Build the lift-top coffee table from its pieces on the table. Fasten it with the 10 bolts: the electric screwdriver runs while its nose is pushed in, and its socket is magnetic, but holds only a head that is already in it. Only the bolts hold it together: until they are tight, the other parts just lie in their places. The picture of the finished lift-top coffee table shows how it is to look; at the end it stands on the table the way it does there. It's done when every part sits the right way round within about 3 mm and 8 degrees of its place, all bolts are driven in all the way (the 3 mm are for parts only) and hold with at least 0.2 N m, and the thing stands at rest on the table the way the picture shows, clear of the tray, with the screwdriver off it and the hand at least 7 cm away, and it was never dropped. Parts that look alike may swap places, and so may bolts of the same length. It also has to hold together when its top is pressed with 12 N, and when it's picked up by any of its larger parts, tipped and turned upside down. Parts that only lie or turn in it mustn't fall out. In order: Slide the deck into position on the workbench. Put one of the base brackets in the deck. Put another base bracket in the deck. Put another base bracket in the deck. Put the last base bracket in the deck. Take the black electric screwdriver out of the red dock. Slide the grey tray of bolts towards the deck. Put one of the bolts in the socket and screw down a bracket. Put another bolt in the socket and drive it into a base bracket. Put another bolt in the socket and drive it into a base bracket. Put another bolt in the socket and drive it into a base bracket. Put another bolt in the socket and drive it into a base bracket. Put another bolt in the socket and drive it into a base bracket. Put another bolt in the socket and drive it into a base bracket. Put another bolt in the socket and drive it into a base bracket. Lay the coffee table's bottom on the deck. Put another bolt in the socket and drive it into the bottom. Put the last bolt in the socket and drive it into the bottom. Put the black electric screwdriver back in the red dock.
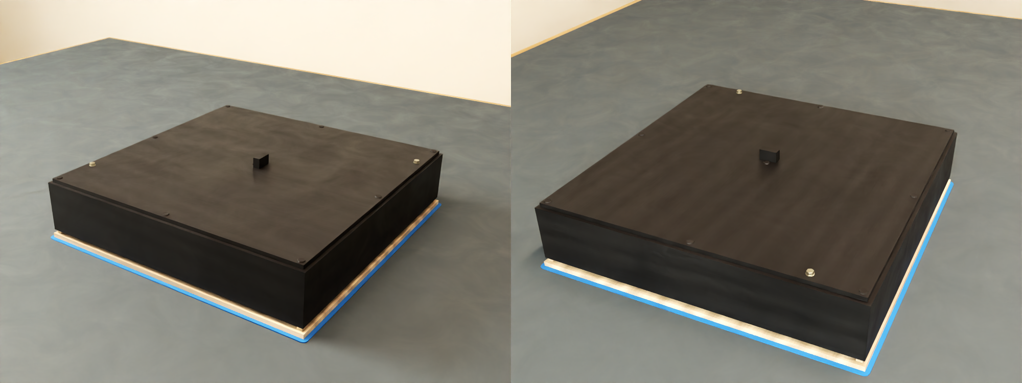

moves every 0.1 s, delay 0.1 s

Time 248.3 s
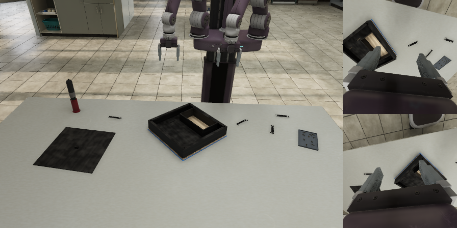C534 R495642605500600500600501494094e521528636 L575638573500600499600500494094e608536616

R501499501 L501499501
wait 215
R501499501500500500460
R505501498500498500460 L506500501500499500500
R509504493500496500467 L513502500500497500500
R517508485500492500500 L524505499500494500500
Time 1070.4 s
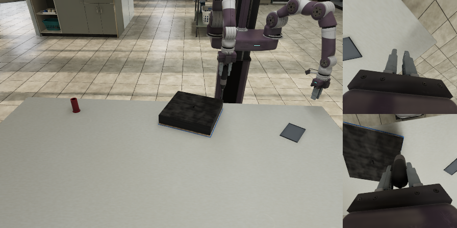C534 R574654579500600500600500500035e574551632 L715693577501600499590500544018e701573606

R499507503
R498510504
R498509504
R499506503
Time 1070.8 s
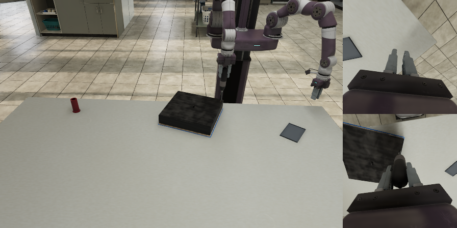C534 R574658579500600500600500500035e574553631 L715693577501600499590500544018e701573606

R499503502
R500501502
R500500501
R500500501
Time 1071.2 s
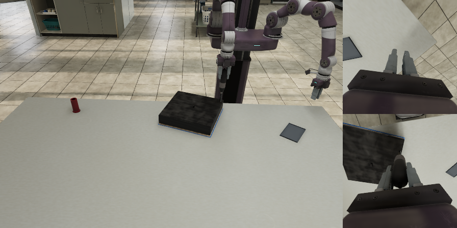C534 R574660580500600500600500500035e574554630 L715693577501600499590500544018e701573606

R499500501
hold
R499499501
hold
hold
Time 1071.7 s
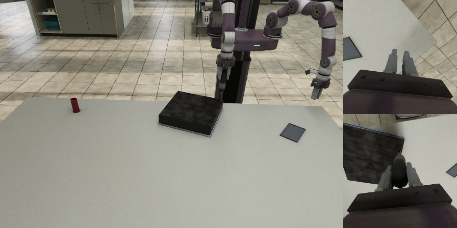C534 R574661580500600500600500500035e574554630 L715693577501600499590500544018e701573606

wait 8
R500499501
R500500502
R500501502
R499501501
R499501501
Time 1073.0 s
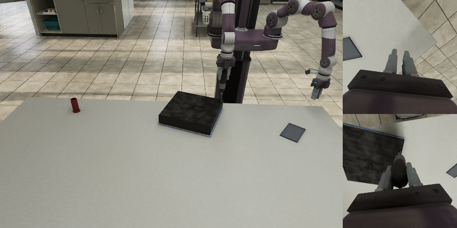C534 R574661580499600500600501500035e574555629 L715693577501600499590500544018e701573606

R499501501
R500503501500500500500
R500504501
hold
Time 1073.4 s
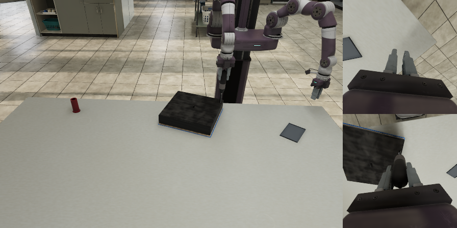C534 R574662580499600500600501500035e574555629 L715693577501600499590500544018e701573606

hold
R499502502
R499503502
hold
